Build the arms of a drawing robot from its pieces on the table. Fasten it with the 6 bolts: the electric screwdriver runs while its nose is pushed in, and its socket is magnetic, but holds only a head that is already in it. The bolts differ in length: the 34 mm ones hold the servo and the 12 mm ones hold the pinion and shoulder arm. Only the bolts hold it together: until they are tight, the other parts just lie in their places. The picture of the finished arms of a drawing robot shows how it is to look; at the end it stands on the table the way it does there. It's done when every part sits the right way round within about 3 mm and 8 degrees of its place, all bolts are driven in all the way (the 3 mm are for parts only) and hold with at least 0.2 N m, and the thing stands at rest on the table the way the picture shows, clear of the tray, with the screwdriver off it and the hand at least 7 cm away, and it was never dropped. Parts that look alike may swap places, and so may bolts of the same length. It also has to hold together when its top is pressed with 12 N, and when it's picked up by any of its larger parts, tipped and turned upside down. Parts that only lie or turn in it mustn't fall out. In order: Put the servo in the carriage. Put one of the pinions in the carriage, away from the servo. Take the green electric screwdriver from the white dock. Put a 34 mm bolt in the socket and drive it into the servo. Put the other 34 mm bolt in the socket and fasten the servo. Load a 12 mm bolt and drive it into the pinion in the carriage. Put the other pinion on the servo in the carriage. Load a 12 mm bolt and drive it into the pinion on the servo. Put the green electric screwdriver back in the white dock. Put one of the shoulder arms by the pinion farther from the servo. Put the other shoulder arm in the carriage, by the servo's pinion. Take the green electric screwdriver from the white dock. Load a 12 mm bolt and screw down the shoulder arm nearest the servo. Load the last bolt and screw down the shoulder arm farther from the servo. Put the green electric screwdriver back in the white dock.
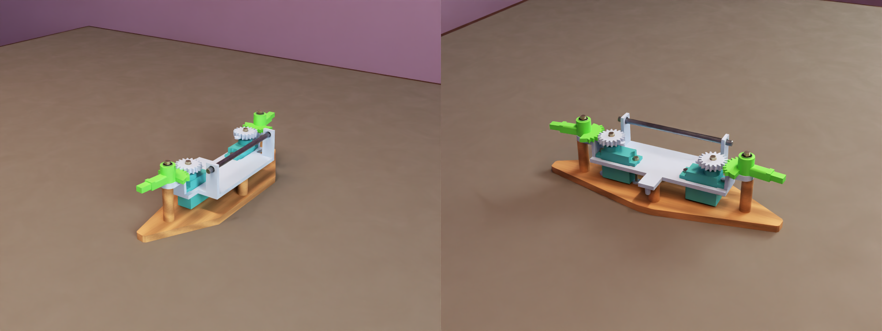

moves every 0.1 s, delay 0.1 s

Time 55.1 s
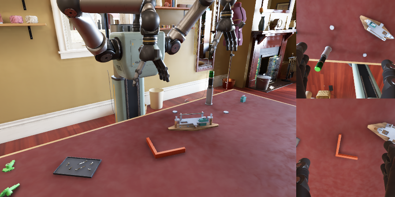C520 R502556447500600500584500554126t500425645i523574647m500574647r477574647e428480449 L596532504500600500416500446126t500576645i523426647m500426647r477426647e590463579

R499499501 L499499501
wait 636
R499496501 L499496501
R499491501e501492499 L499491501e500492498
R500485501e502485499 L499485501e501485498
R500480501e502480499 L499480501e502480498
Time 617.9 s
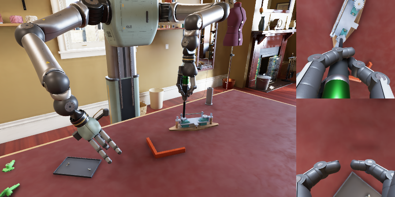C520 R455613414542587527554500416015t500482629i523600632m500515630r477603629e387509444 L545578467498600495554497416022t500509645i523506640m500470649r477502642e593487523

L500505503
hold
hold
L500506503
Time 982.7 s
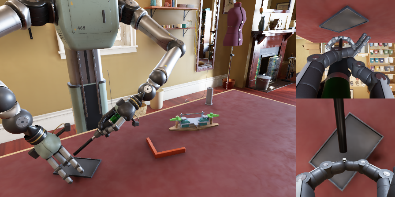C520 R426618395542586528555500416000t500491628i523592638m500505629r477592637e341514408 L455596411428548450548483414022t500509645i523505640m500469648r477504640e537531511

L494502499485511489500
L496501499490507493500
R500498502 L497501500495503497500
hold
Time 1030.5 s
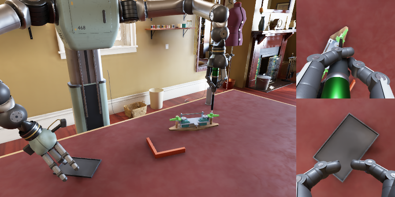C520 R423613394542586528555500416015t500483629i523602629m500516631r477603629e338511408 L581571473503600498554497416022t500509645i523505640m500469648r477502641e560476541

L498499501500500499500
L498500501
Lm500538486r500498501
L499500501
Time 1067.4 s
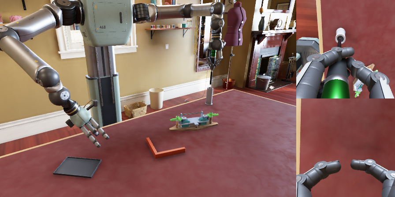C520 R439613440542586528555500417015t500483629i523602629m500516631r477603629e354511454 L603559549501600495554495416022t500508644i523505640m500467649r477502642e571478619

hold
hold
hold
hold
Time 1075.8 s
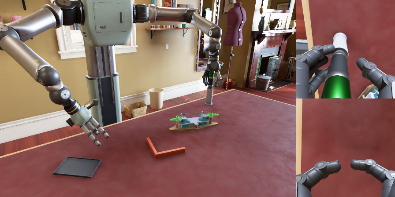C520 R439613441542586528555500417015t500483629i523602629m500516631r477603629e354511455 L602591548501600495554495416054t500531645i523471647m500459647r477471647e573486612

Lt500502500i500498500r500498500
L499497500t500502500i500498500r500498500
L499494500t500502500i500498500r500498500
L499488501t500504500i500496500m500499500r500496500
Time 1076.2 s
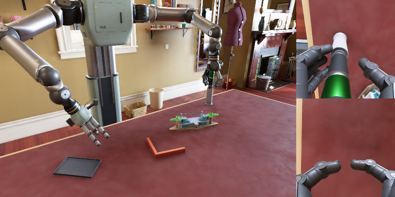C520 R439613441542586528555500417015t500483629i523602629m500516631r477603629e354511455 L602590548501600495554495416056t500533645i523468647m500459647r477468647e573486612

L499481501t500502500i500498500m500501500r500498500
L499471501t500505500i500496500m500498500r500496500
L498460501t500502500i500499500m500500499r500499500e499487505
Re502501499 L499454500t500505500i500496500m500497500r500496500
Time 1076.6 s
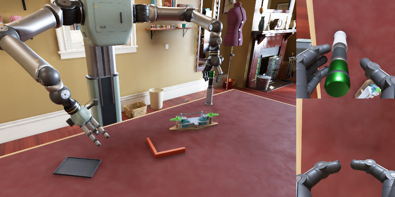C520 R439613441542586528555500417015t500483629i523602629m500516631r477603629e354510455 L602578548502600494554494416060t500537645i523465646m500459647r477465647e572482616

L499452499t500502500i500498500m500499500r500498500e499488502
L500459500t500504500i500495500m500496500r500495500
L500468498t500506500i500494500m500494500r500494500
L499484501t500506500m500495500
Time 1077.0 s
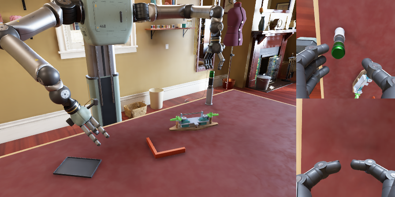C520 R439613441542586528555500417015t500483629i523602629m500516631r477603629e354510455 L602561548502600494555494416067t500540645i523461647m500455647r477461647e572478617

Lm500498500
Lm500501500
Li500499500m500502500r500499500
Lm500503500
L499499500m500503500
hold
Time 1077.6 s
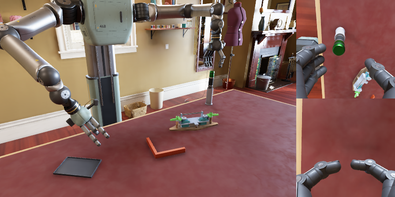C520 R439613441542586528555500417015t500483629i523602629m500516631r477603629e354510455 L602560548501600495554495416071t500544645i523458646m500455647r477458647e572478617

hold
Lm500501500
hold
hold
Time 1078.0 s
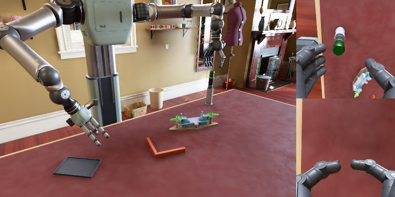C520 R439613441542586528555500417015t500483629i523602629m500516631r477603629e354510455 L602560547501600495554495416070t500544645i523457646m500456647r477457646e572478617

hold
hold
hold
hold
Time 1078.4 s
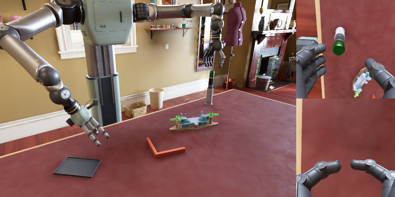C520 R439613441542586528555500417015t500483629i523602629m500516631r477603629e354510455 L602560547501600495554495416070t500544645i523457646m500457647r477457646e572478617

done
